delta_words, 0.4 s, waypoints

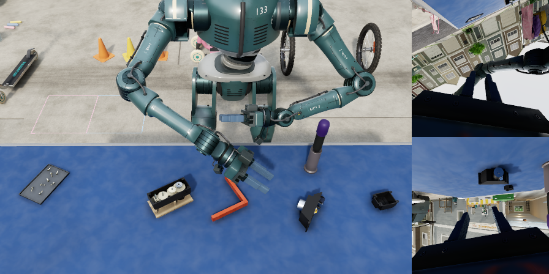R 170 870 654, 83 41 -39, 35 18 92, 51. L 53 848 907, -98 -11 -13, 17 -58 -80, 22. Base. Camera 1035, -1 72 69, 100 1 0

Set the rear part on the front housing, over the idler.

R right 60 down 35 near 1 tipaway 6 cw 7 tipleft 2 L right 0
